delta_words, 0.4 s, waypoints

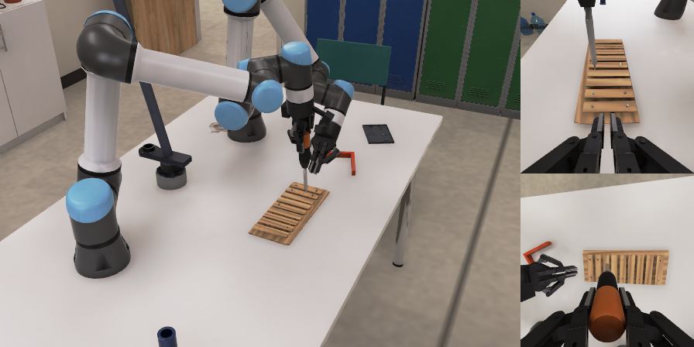R 110 773 1444, 9 99 11, -48 14 -87, 33. L 163 940 1589, -36 68 -64, -87 -1 49, 8. Camera 1013, -1 52 85, 100 2 0

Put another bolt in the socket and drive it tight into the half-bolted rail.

R left 5 down 17 near 25 tipnear 7 ccw 1 tipleft 4 close 18 L left 42 down 11 near 69 tipaway 0 open 1
